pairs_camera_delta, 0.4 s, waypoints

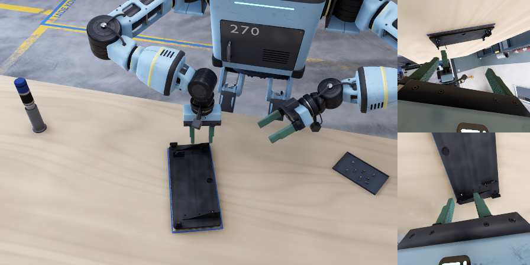R 9 20 1186, -1 74 68, -100 2 -4, 45. L 202 -6 1108, -86 51 9, 11 36 -92, 110. Base. Camera 959, 1 -69 -72

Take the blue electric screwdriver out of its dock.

R: position x=-145 y=-51 z=-8 rotation rx=+0.8 ry=+14.7 rz=+13.7 grip=+17 | L: position x=+0 y=+0 z=+0 | base forward=+0 left=+0 turn_left=+0.0
